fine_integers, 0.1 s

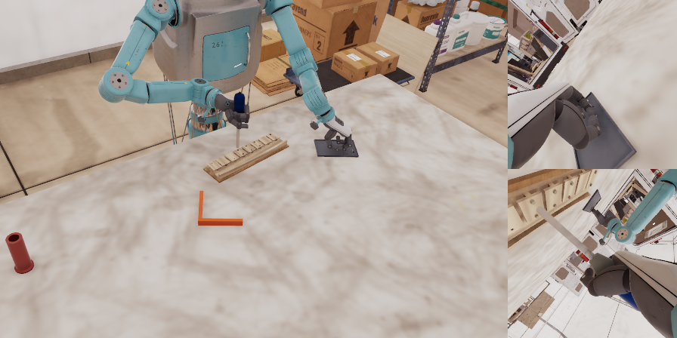R 503 -167 174, 94 -33 -2, 33 94 0, 0, tips 37 63 103, 19 34 73, 5 33 72. L 619 171 13, 0 0 -100, -61 -79 0, 0, tips 18 -40 106, 19 -53 108, 7 -44 70. Base. Camera 1548 -922 1060, -61 47 -64, 57 82 6
50350,-16652,17412,2740,15750,-2627,0,3667,6301,10286,1937,3410,7280,541,3283,7195,61894,17110,1289,-29737,10098,13,0,1781,-3967,10611,1899,-5276,10771,658,-4361,6951,0,0,0

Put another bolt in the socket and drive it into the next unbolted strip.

50333,-16647,17461,2754,15805,-2618,0,3451,6557,10196,2209,4621,5541,462,4383,5696,61882,17114,1301,-29738,10097,9,0,1785,-4077,10566,1905,-5089,10709,653,-4371,6977,0,0,0
